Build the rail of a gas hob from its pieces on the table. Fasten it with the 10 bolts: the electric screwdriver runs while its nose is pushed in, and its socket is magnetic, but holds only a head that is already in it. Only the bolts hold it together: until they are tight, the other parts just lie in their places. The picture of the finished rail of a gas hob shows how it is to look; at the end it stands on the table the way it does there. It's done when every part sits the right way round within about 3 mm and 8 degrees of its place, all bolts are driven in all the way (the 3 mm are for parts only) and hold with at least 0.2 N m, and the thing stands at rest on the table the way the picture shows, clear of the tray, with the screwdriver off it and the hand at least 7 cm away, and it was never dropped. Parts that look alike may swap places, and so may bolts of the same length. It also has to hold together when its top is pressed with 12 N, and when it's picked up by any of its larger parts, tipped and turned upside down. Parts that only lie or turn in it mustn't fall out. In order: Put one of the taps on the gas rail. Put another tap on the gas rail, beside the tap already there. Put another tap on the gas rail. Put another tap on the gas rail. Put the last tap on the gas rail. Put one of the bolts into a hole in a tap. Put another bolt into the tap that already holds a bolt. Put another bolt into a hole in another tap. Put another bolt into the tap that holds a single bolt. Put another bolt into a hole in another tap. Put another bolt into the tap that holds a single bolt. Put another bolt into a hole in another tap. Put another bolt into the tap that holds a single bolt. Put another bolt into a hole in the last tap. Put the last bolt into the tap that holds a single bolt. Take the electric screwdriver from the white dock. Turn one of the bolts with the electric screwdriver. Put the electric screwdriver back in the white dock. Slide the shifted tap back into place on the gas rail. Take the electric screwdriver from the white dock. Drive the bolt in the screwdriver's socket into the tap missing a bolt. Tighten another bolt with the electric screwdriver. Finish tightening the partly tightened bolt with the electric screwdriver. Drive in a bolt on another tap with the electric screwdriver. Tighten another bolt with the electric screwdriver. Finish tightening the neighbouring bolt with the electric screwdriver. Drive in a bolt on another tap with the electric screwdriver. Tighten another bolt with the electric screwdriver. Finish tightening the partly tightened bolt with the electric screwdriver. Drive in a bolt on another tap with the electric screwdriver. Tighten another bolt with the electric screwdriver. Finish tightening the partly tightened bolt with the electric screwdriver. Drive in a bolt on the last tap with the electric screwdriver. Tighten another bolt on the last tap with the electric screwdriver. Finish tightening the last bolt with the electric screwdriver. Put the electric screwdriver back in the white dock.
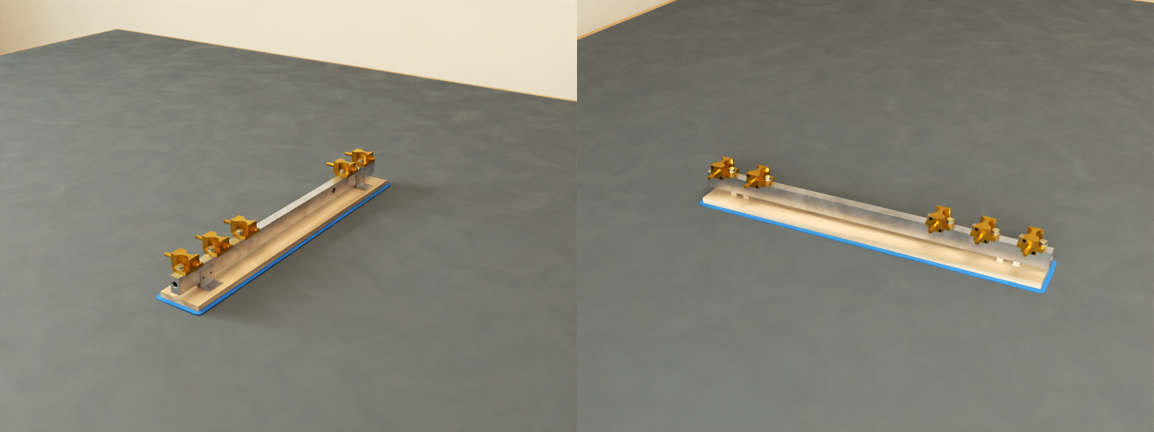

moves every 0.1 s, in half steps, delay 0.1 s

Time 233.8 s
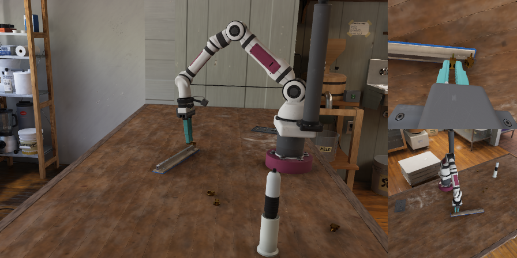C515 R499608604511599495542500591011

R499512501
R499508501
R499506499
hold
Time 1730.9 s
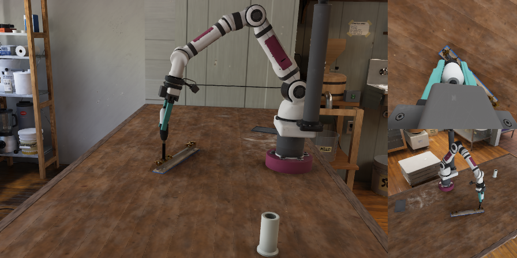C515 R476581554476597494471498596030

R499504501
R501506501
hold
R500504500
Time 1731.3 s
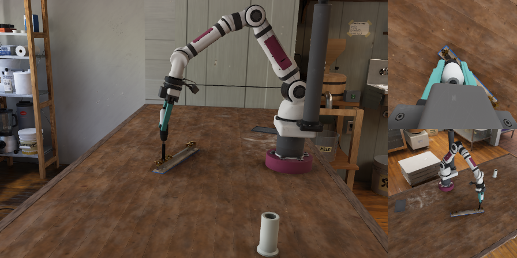C515 R475582555475597495471498596030

hold
hold
hold
hold
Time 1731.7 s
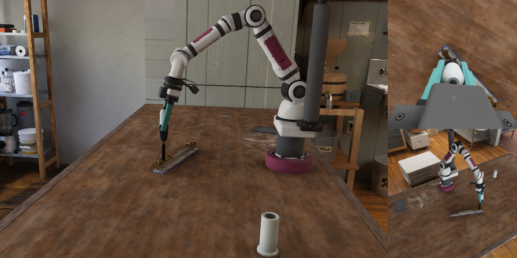C515 R475582555476597495471498596030

hold
hold
hold
hold
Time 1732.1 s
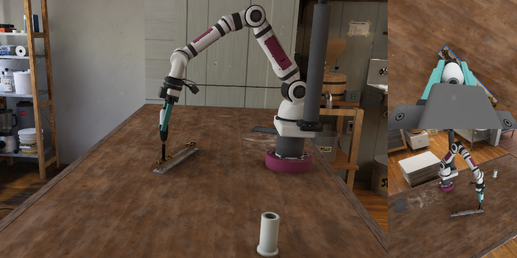C515 R475582555476597495471498596030

hold
hold
hold
hold
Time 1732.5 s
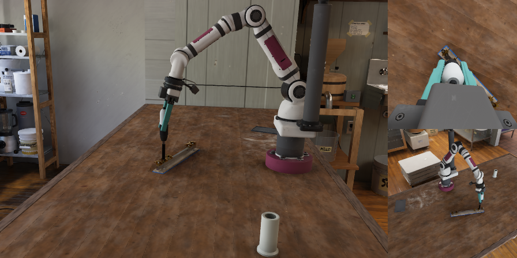C515 R475581555476597495471498596030

hold
hold
hold
hold
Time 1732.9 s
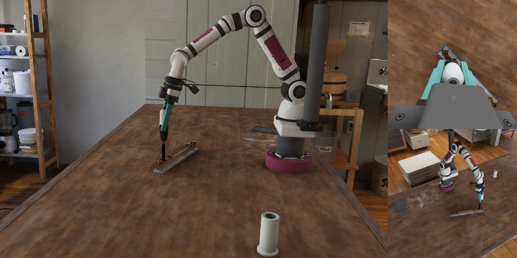C515 R475581555476597495471498596030

hold
R503504500
hold
hold
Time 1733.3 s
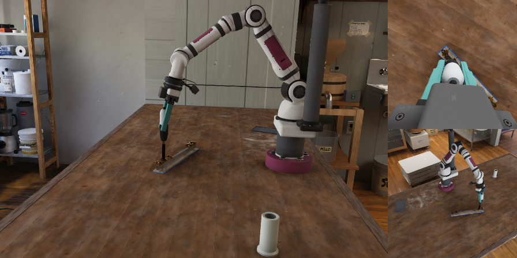C515 R475582555475597495471498596030

R501504499
hold
hold
hold
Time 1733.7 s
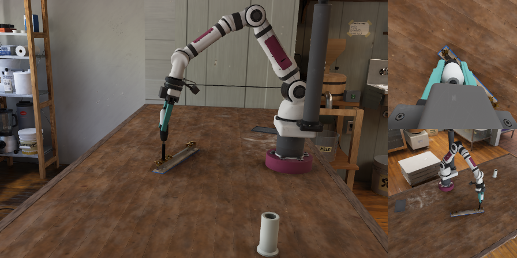C515 R475582555475597495471498596030

hold
hold
hold
hold
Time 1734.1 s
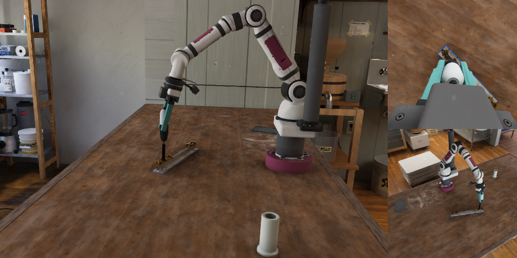C515 R475582555475597495471498596030

hold
hold
hold
hold
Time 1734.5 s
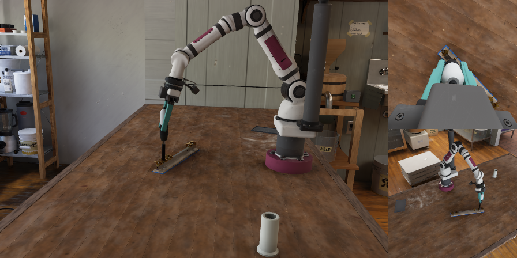C515 R475582555475597495471498596030

hold
hold
hold
R504504499
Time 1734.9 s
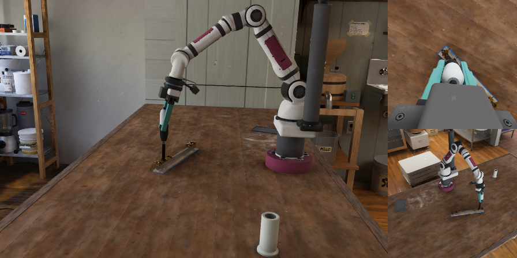C515 R475582555475597495471498596030

hold
hold
R503504497
hold
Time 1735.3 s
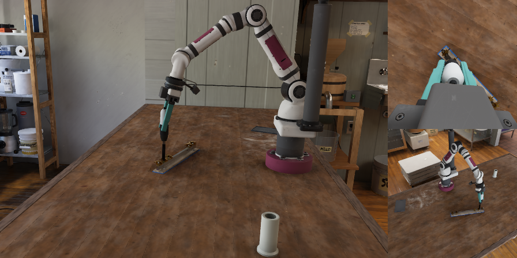C515 R476581554475597495471497596030

hold
hold
hold
hold
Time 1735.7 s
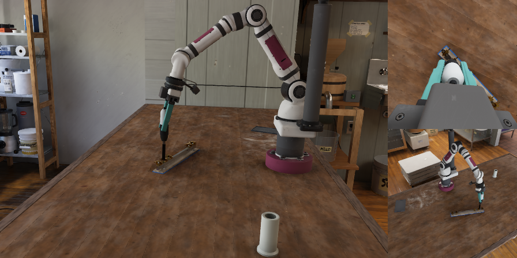C515 R476581554475597495471497596030

hold
hold
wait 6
R503506500
R504508499
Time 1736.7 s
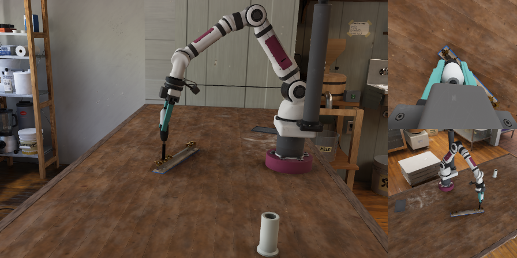C515 R476581554475597495471497596030

R504508499
R504508499
hold
R501508499
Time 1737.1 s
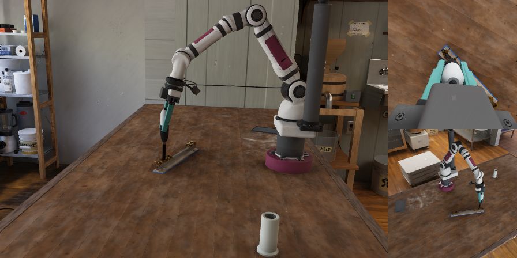C515 R476582554475597495471497596030

hold
R501508499
hold
hold
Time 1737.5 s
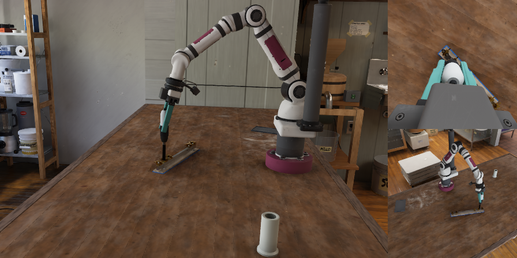C515 R476582554475597495471498596030

R504506499
R504508499
hold
hold
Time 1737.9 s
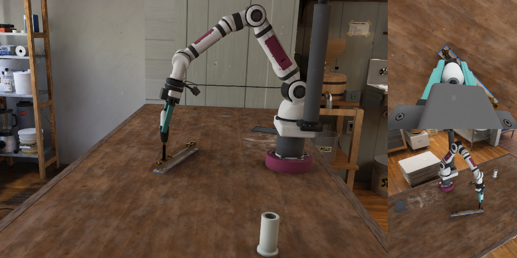C515 R476583554475597495471497596030

hold
hold
hold
hold
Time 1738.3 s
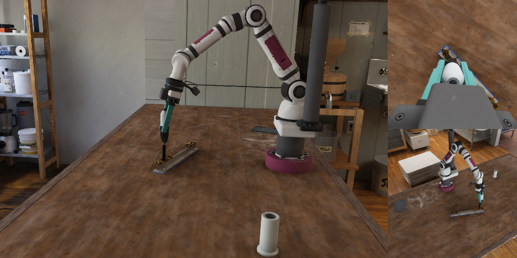C515 R476583554475597495471497596030

hold
hold
hold
hold
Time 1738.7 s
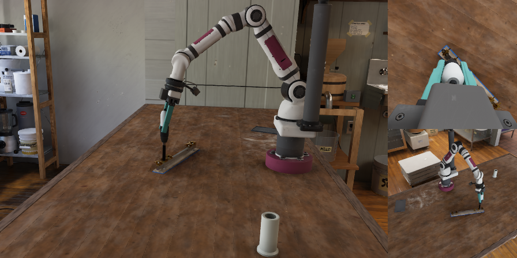C515 R476583554475597495471497596030

hold
hold
hold
R501508499
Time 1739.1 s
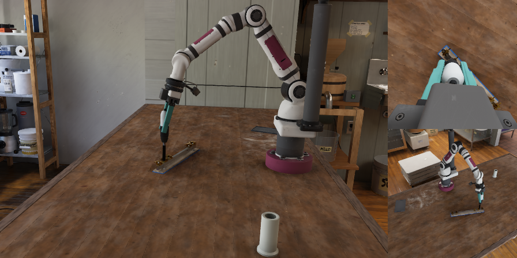C515 R476583554475597495471497596030

hold
hold
R504508499
hold
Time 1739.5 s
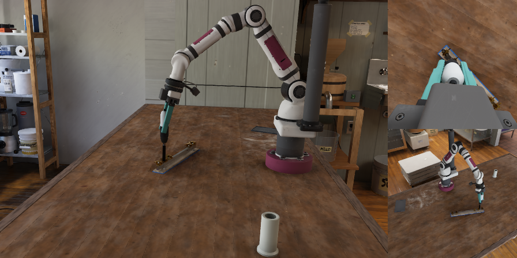C515 R476583554475597495471498596030

hold
R501508499
R501510499
hold
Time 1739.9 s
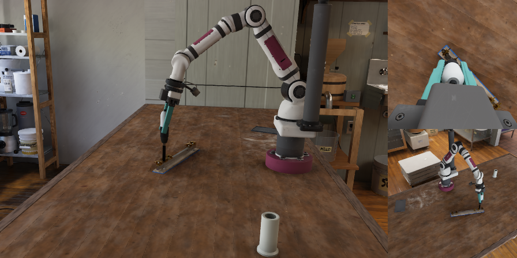C515 R476583554475597495471498596030

hold
hold
hold
R504510499
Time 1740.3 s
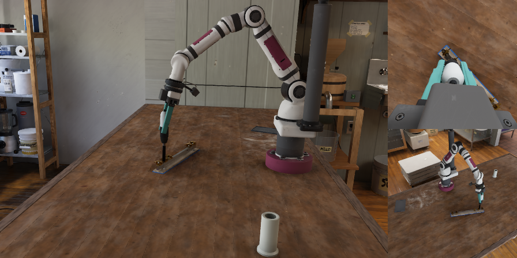C515 R476584554475597495470498595029

hold
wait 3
R501510499
hold
hold
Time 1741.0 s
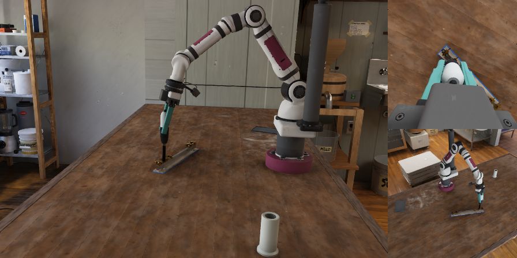C515 R476584554475597495471498596029

hold
hold
hold
hold
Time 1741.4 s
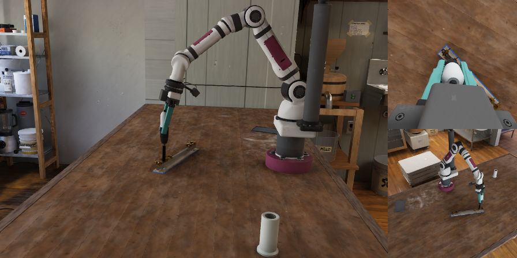C515 R476584554475597495471498596029

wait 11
R504508499
R504502499
R504498499
R501500499
R501504499500498497500
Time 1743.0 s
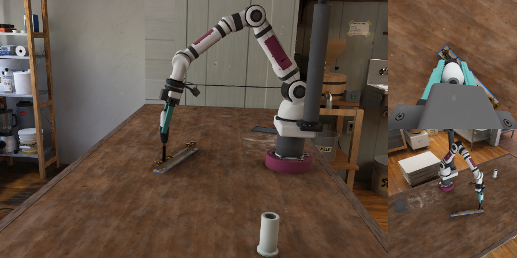C515 R476583554475597495471497596029

R503504497499494499500
R504502499499494499500
R501498499
R501496499
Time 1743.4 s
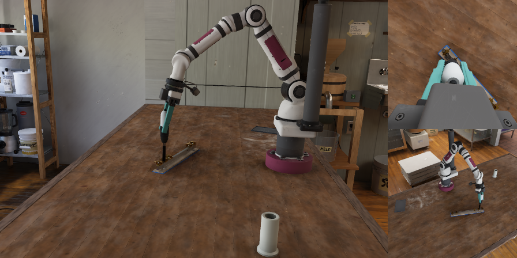C515 R476583554475597494468497595029

R501490499
R501486499
hold
hold
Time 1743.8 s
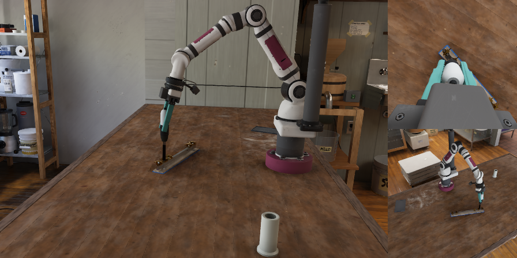C515 R476581554475597494468498595029

hold
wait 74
R501492504
R503482508499500499500
R504484516497502497500
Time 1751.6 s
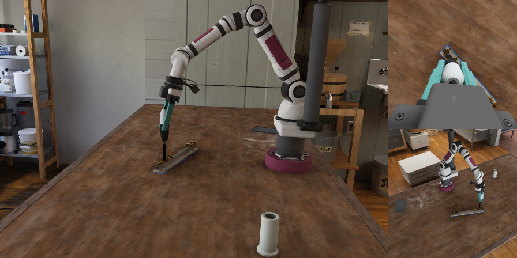C515 R476581554476597494468498595029

R505494524494504497500
R506504523496504499500
R503508517499504499500
R501506507
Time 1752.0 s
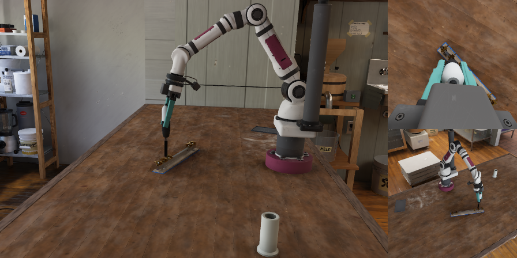C515 R477579558477597491470502595029

hold
hold
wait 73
R499500501
R499502501
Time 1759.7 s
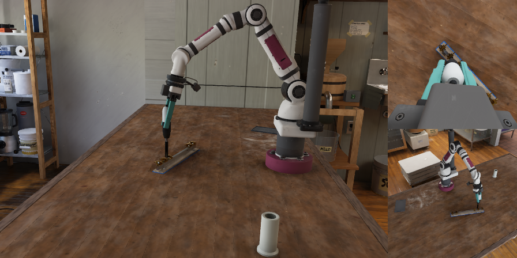C515 R477580559477597491471502596029

R500504500
R499504499
R499504499
hold
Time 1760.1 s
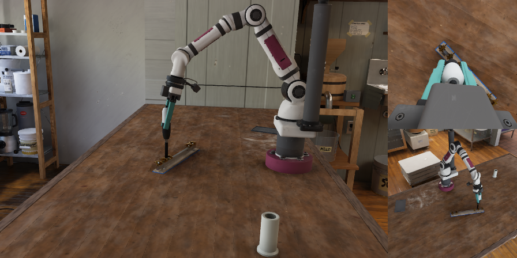C515 R477581559477597491471502596029

R499502501
R499502501
R497504500
hold
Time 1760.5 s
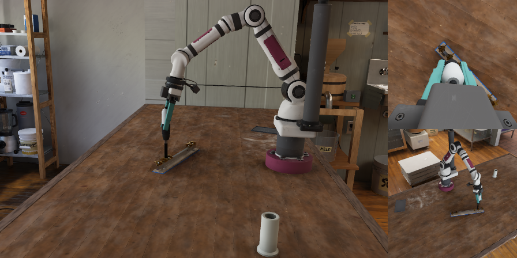C515 R477582559477597491471502596029

hold
R500502500
hold
hold
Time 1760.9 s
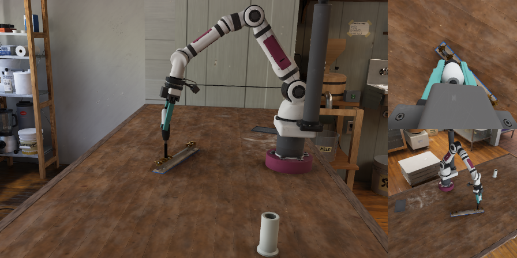C515 R477582559478597491471502596029

hold
hold
hold
hold
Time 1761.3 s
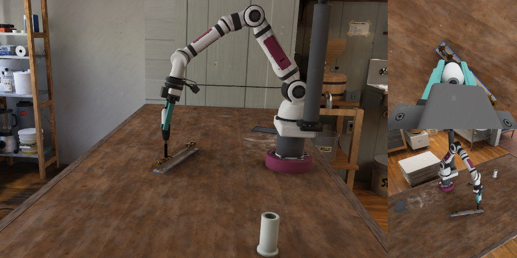C515 R477582559478597491471502596029

hold
hold
hold
hold
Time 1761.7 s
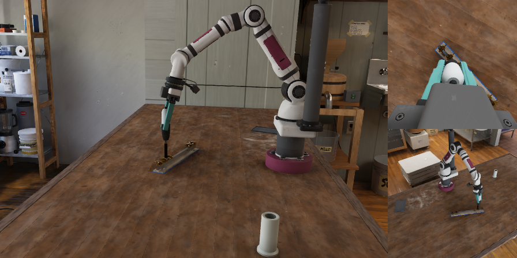C515 R477582559478597491471502596029

R499504499
R499506499
R500506500
R500506500499500501500
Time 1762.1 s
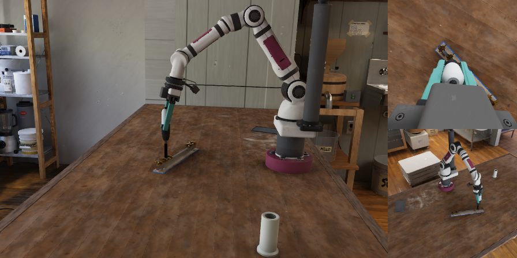C515 R477582559478597491471502596029

hold
R499506499
hold
R500508500
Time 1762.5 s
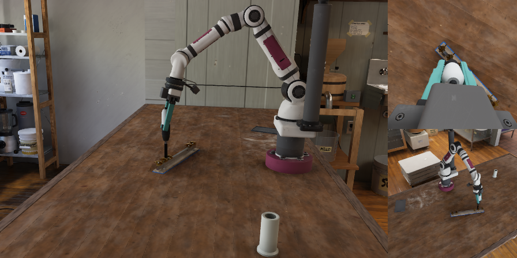C515 R477583559478597491471502596029

hold
hold
R499506501
hold
